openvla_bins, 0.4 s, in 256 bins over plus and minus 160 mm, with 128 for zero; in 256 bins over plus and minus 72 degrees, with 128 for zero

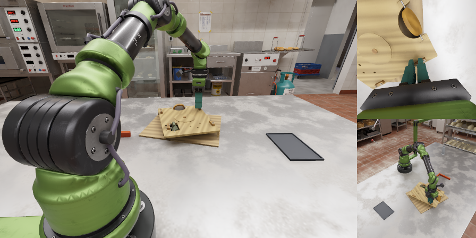R 88 -62 729, 2 91 42, 18 -42 89, 11. Camera 314, -1 -90 -43

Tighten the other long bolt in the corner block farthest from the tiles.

128 130 126 127 81 106 30
